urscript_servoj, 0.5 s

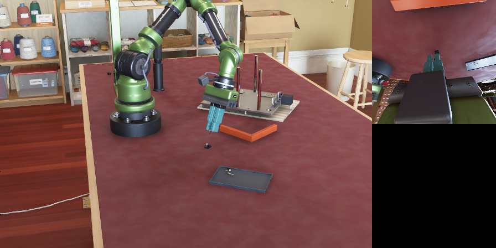R joints -34 48 -76 129 -130 -59 94, 213 -189 55, -31 -20 -93, 61 -79 -3, 6. Camera -162 -1522 617, 20 91 -37, 98 -22 -1
servoj([-0.5997, 0.8319, -1.3280, 2.2470, -2.2657, -1.0254, 1.6392])
rq_move(239)

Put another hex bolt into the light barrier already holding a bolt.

servoj([-0.6030, 0.9144, -1.2605, 2.2532, -2.2556, -0.9249, 1.5989])
rq_move(241)
